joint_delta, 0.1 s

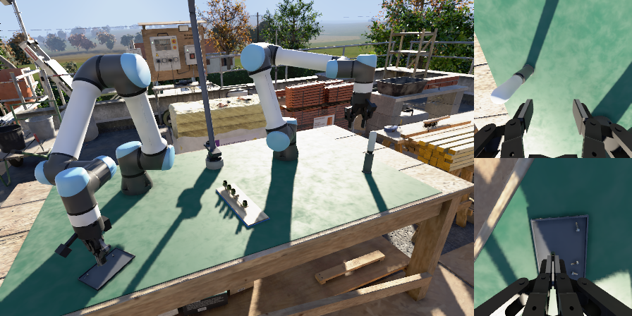R joints -26 17 114 131 90 -155, 584 -530 70, 0 0 -100, -79 -62 0, 2. L joints -46 -17 116 98 90 -56, 404 588 268, 0 0 -100, -17 -99 0, 56. Camera 1313 -317 676, -85 29 -43, 35 94 -5

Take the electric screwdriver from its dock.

R500500500500500500498 L458543475521503458500
